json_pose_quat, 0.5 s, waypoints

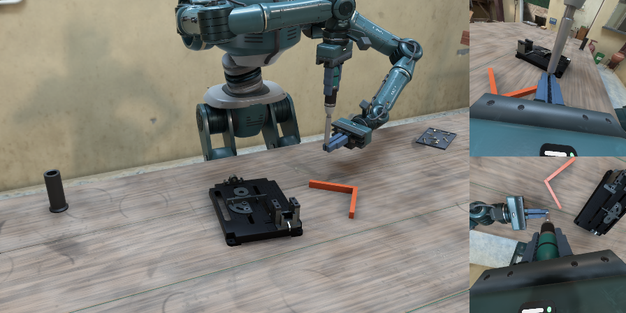R 411 34 275, 0 1 -100, 50 -87 -1, 30. L 411 45 103, 26 -95 -18, -96 -27 1, 4. Base. Camera 1364 -634 655, -82 34 -45, 38 92 0
{"right": {"position": [0.411, 0.034, 0.275], "rotation": [0.003, -0.966, -0.259, -0.001], "gripper": 0.030}, "left": {"position": [0.411, 0.045, 0.103], "rotation": [0.389, 0.614, -0.464, 0.507], "gripper": 0.004}, "base": [0.000, 0.000, 0.000]}

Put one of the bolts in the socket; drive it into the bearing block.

{"right": {"position": [0.411, 0.034, 0.273], "rotation": [0.001, -0.966, -0.258, -0.001], "gripper": 0.000}, "left": {"position": [0.410, 0.044, 0.107], "rotation": [0.392, 0.609, -0.462, 0.512], "gripper": 0.000}}
